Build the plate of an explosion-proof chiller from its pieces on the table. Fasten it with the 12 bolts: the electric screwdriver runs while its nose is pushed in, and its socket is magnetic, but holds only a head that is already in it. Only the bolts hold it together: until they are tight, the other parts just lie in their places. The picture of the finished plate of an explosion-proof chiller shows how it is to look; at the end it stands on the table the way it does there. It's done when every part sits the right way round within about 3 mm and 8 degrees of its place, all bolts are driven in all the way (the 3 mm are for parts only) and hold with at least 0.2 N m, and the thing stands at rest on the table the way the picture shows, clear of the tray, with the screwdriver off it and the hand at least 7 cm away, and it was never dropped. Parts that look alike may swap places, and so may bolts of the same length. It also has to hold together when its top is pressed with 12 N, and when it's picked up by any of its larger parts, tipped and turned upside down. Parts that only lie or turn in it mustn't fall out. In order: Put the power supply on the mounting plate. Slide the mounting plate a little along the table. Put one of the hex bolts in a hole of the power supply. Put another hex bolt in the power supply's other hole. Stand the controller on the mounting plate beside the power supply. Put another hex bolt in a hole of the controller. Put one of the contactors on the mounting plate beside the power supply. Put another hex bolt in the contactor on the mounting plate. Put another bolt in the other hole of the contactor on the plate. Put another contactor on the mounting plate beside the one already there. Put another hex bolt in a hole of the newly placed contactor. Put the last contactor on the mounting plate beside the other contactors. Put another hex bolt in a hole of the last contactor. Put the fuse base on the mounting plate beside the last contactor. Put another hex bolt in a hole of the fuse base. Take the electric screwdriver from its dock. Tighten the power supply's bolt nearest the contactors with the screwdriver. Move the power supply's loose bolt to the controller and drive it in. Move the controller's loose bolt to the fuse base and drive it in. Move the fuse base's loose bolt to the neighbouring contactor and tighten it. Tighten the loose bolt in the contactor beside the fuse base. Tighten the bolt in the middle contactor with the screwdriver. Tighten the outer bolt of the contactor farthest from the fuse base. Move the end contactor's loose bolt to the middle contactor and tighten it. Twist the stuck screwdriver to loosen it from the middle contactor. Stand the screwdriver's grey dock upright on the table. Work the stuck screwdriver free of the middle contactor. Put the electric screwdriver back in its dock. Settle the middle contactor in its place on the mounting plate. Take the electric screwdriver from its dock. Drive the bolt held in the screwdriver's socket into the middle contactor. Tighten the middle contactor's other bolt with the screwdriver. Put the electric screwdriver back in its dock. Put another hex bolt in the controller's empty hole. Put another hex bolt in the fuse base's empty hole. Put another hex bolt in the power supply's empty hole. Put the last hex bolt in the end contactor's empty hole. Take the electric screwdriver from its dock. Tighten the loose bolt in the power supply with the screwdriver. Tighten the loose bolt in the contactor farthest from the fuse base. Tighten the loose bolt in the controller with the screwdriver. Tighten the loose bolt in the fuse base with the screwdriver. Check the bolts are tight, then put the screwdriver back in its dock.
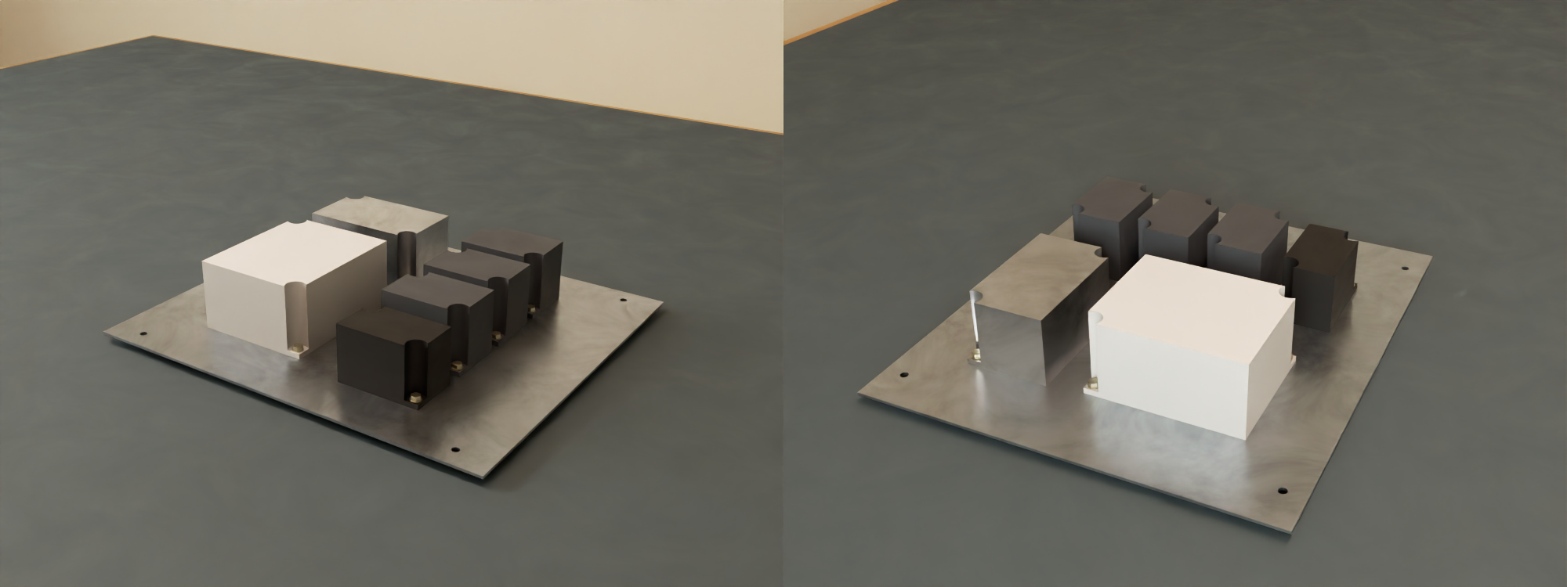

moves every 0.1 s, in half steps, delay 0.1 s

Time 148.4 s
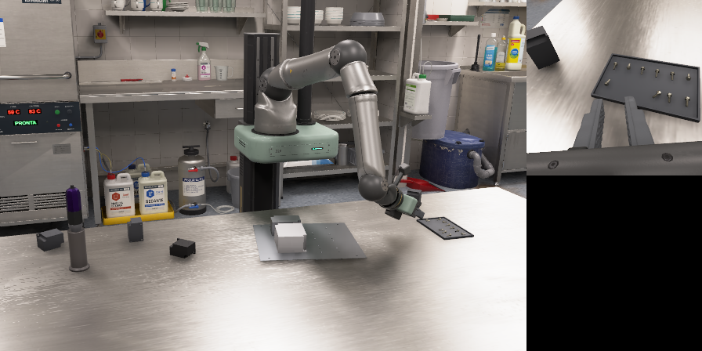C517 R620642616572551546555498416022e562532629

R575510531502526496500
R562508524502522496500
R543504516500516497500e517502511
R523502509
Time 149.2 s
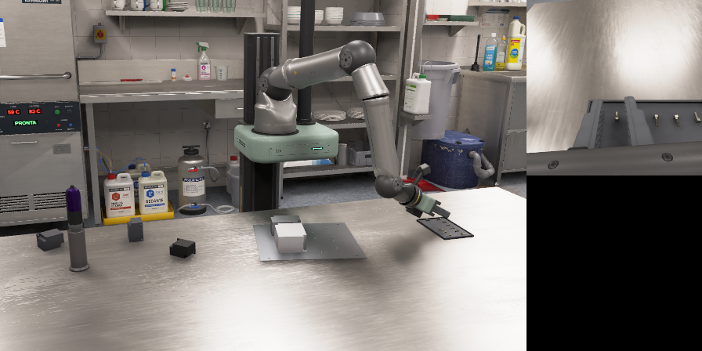C517 R637645623582549531536498407022e566532632

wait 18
R500500500500500500489
R500504500
R501508502
R501512502
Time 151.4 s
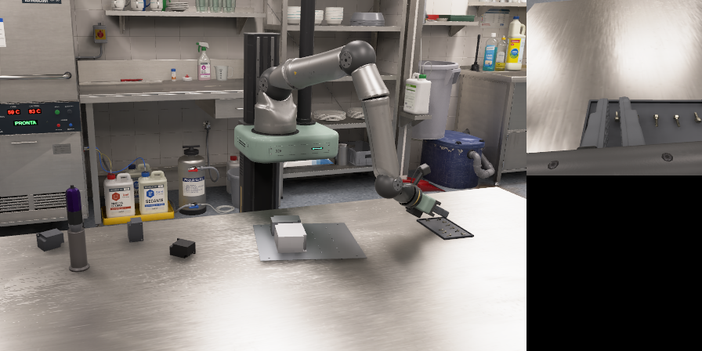C517 R637645623582549531536498407011e566533632

R503514500499498498500
R502516499
R502516499500498500500
R502512499
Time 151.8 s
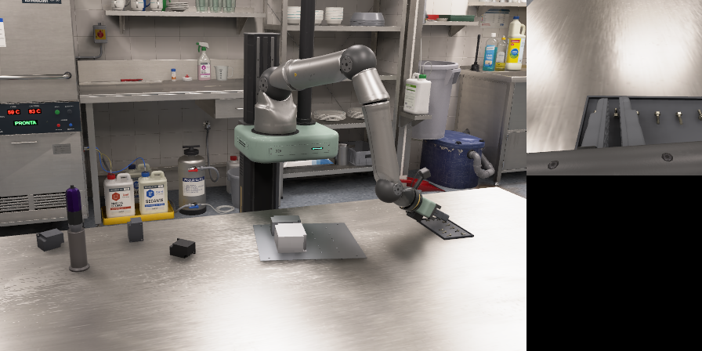C517 R638648623582548531537497407011e567536631

R500508500
R498506501
hold
hold
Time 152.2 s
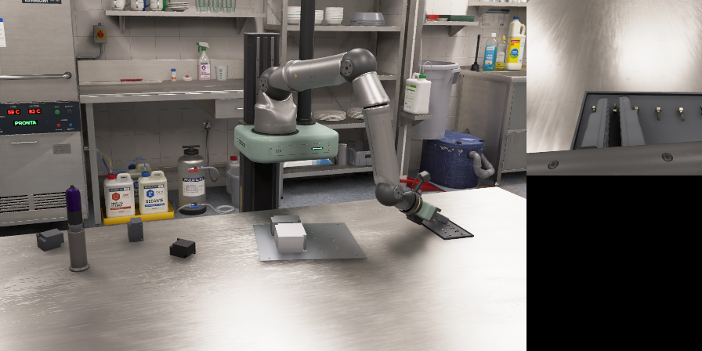C517 R638650623582548532538497407011e567538631

R500504500500500500489
hold
hold
hold
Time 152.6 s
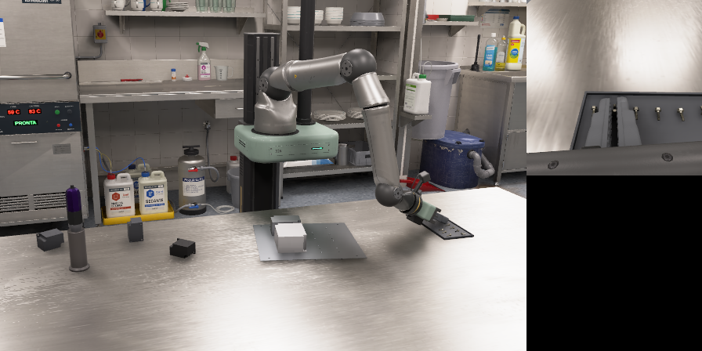C517 R638650623582548532538497407006e567538631

R500504500500500503500
hold
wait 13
R498500501
R497494500
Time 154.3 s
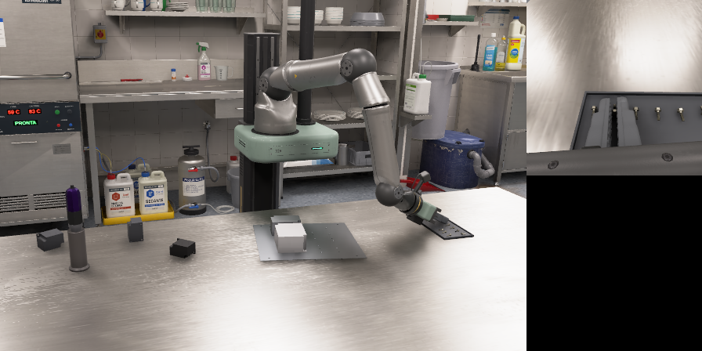C517 R638650623582548532538498407006e567538631

R493482495498502504500
R483468486496506508500
R467458476494512518500
R446456461494518526500
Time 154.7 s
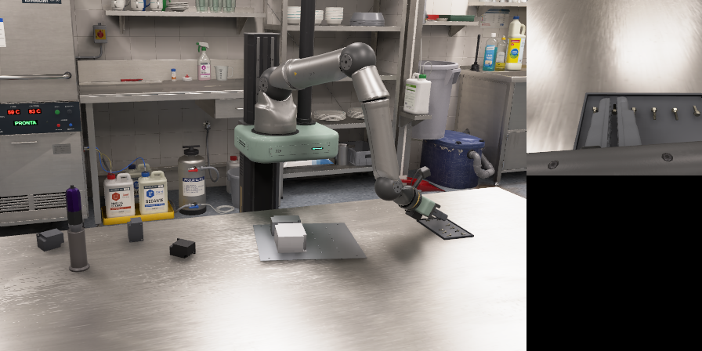C517 R635645621580553528534498406006e565527633

R432456450490522532500
R422456445491524536500e486412546
R421456446494526539500
R419454448494526539500
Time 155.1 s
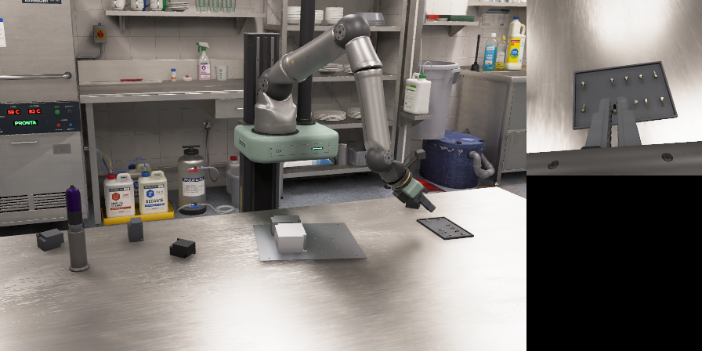C517 R621636612570570513520498402006e562513640

R416454448497526539500
R414452447498526541500
R414454447501526541500e516464557
R413460450504526541500
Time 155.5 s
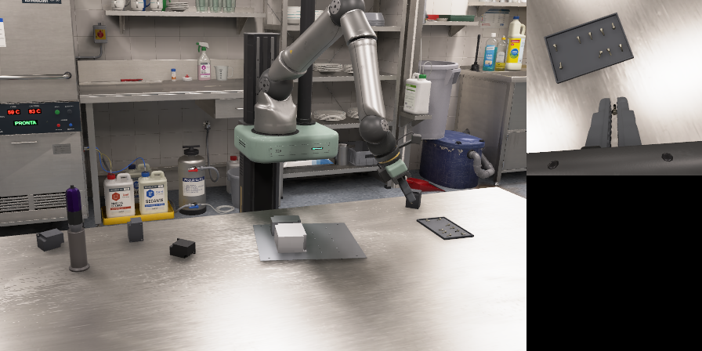C517 R602625600547588499501498400006e560498651

R412472449504526541500
R411488444506528542500
R411506444509528542500
R410522446512528542500
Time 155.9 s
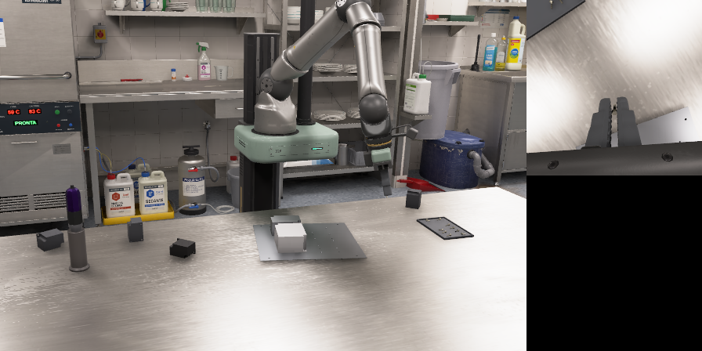C517 R581618589517598496480499402006e567498658

R406530448515528542500e550588466
R404532448516528541500
R406530448518528540500
R406530448519528539500
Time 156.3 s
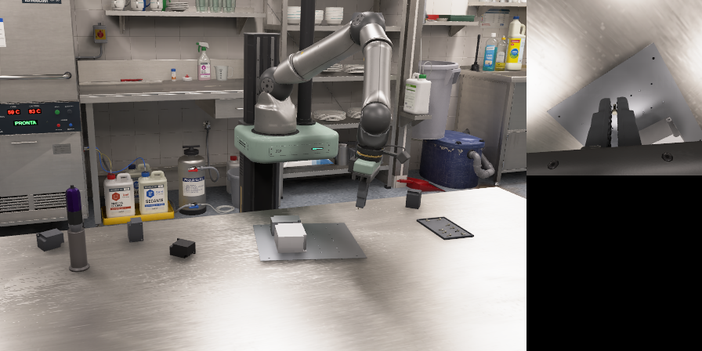C517 R561623578486599506459500409006e576516651

R410532453523528536500
R415534459523526533500
R425536467522522529500
R442536478518518521500
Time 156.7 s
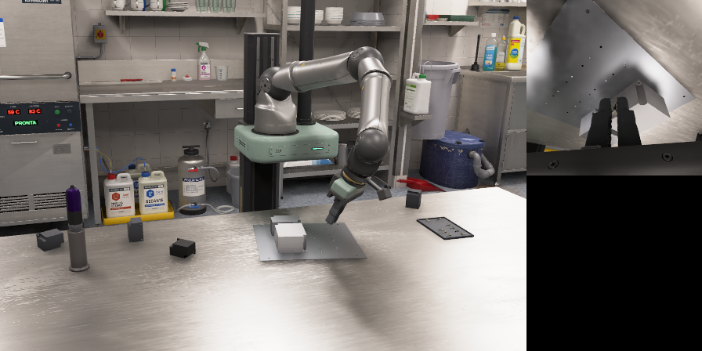C517 R540629567463589528440501420006e571540634

R458532488512512514500
R475524498
R490514503501502502500
hold
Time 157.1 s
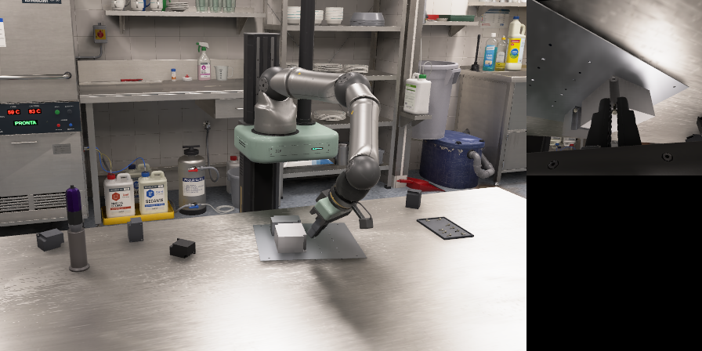C517 R530636564456581540433501426006e563554625

R500502500
hold
hold
hold
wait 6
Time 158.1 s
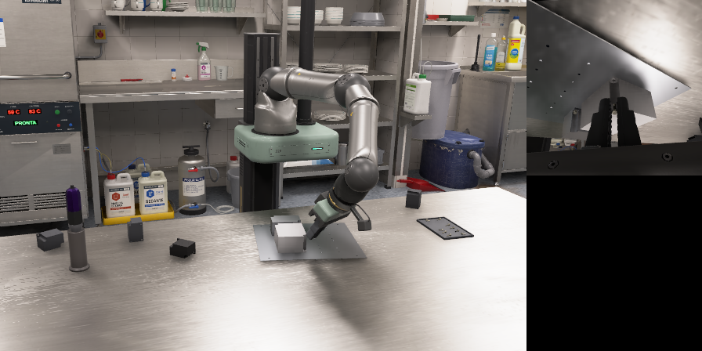C517 R530637565456580541432501426006e563554625

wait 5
R500504500
R498510501
R497522503
R495532504
R495532504
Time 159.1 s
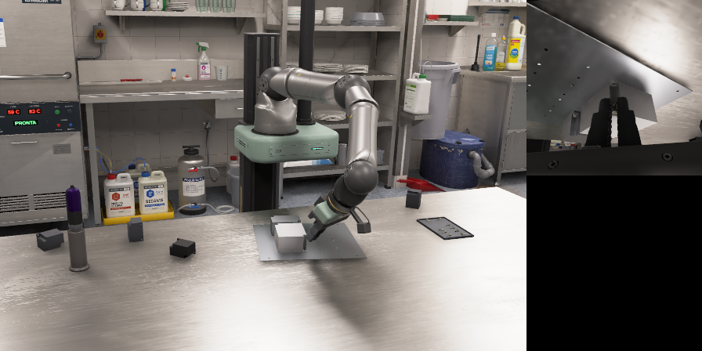C517 R530639565457580541432501426006e563555625

R495528504
R495522504
R497516503
R498510501499500498500
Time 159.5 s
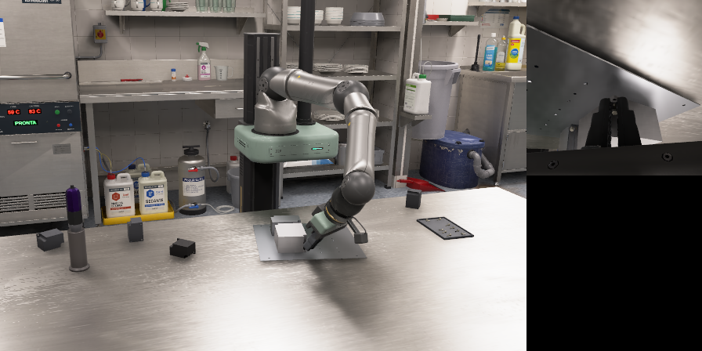C517 R529646566456580541432501426006e562559624

R498508501497500497500
hold
R501504502499500498500
hold
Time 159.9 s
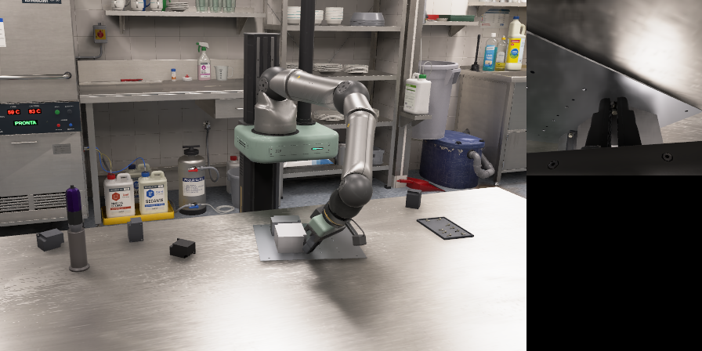C517 R528647566458581540432501426006e562559624

hold
hold
hold
hold
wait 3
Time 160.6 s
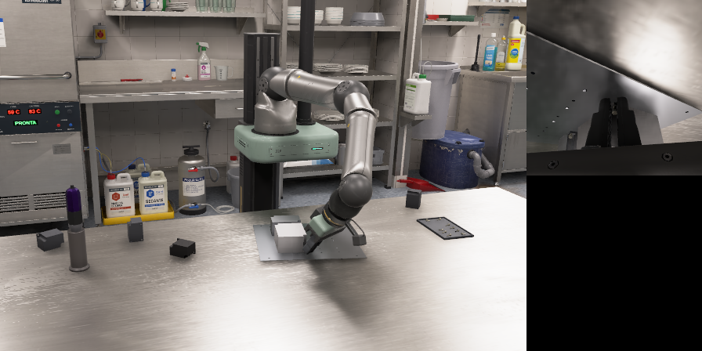C517 R528648566458582539433501426006e562559625

hold
hold
hold
hold
hold
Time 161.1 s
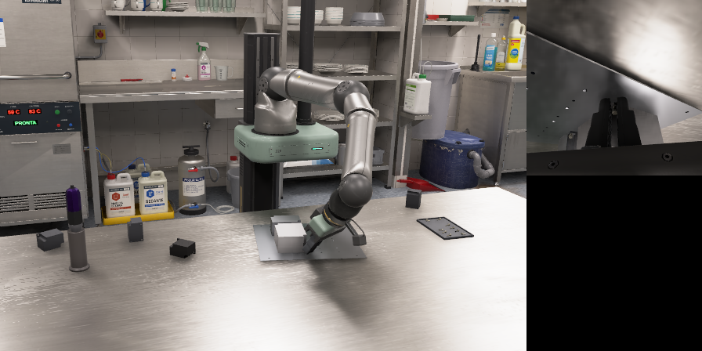C517 R529648566458582539433501426006e562559625

hold
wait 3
R500500500500500500514
R500500500500500500503
hold
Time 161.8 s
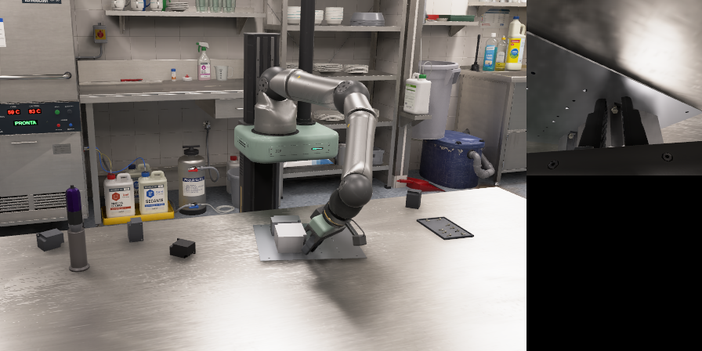C517 R529648566458582539433501426020e562559625

hold
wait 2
R502498496
R505492493
R508484491
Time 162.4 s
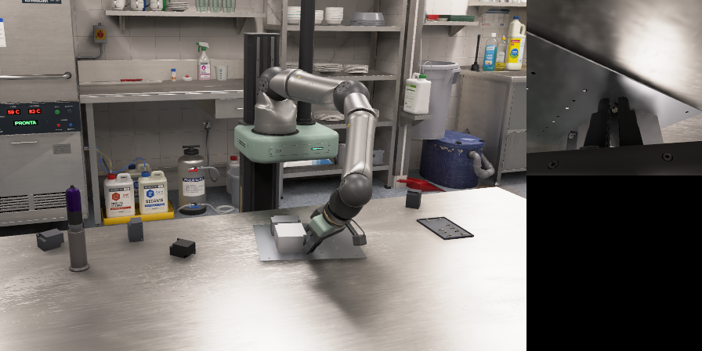C517 R529647566458582539433501426008e562559624

R511470491
R512458490
R505446488499496498500
R494438490499490498500e513460512
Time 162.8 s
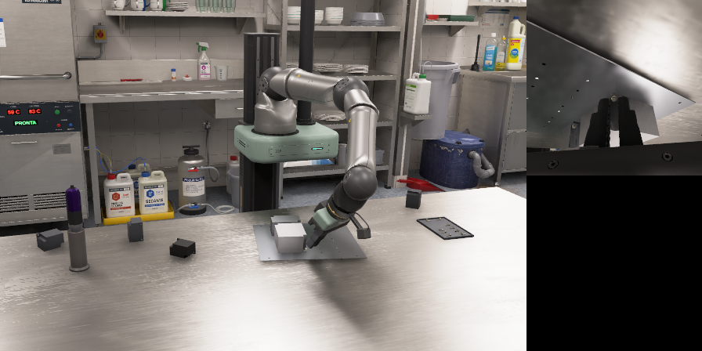C517 R531640564458582539433501426008e562554625

R472446495496478495500
R444464502495462494500
R421478509495450491500
R409488514495442488540
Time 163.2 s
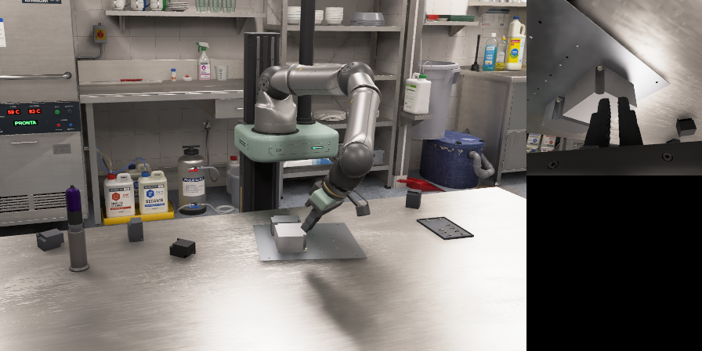C517 R525630563455584529447501415008e566544628

R402492517495438488540
R406494519495436488540
R406494519497436487527
R402494517501436486500
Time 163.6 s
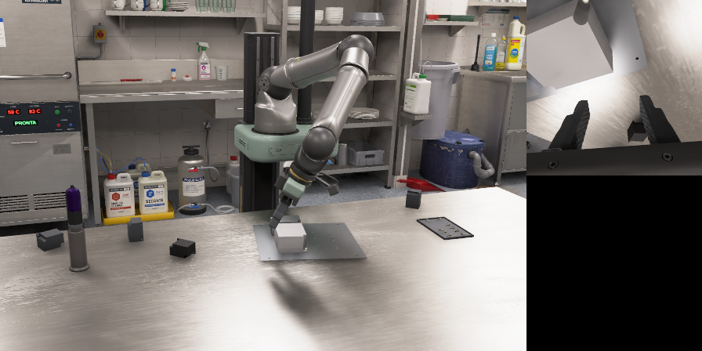C517 R505628566455589505491501400053e563526632

R401494516502438487500
R405494518502438487500
R407492521505436488500
R409492522508436488500
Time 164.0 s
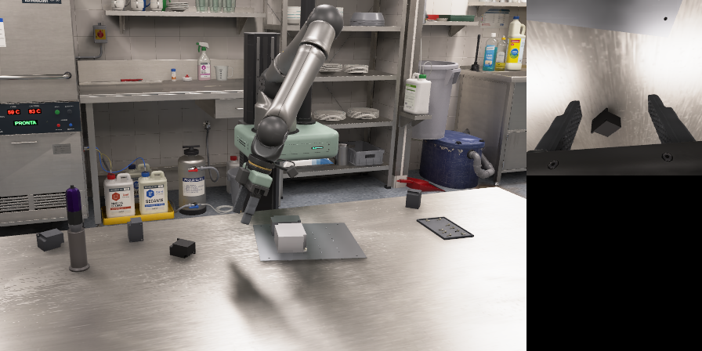C517 R484627570467593487539500408071e538507630

R410492524508436488500
R408490525508436488500
R406490525511438491500
R406492525512438492500
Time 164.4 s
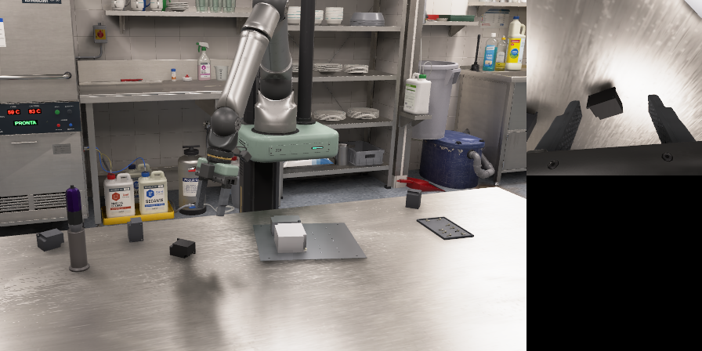C517 R465625575484597480578500438071e500497635

R404494526513438494500
R401494529513436494500
R403494527515436496500
R401492529514438498500
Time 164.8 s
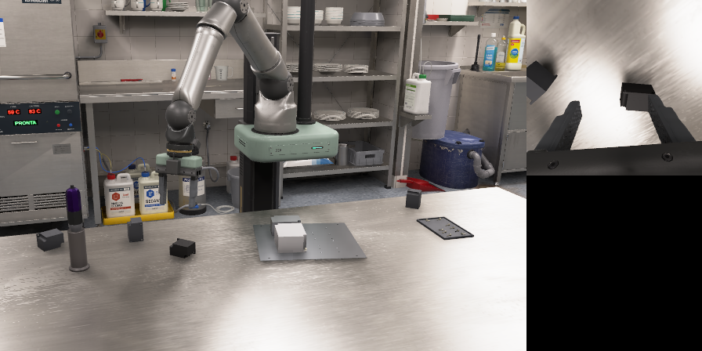C517 R444624581497599485598500482071e474499643

R408492528513442500500
R417496526511446501500
R435498519508458504500
R457498511505472503500
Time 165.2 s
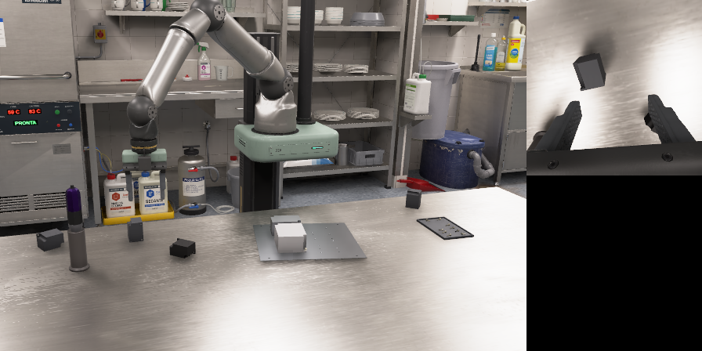C517 R424622588502600496596499527071e459505648

R478498505504486502500
R493500504
hold
R500500500
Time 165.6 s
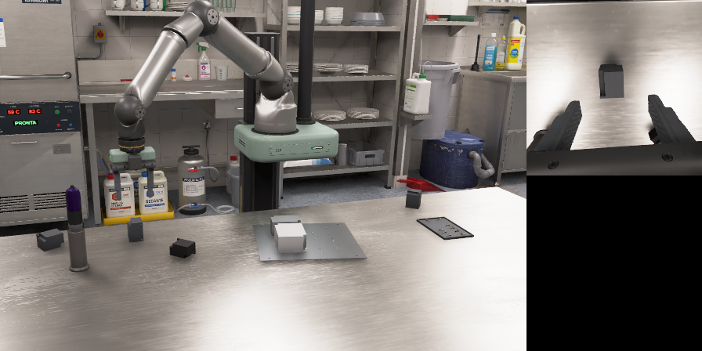C517 R418622591501600499592499539071e456507649

hold
hold
hold
hold
hold
hold
hold
R500500500500498500500
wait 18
R500500500500500500481
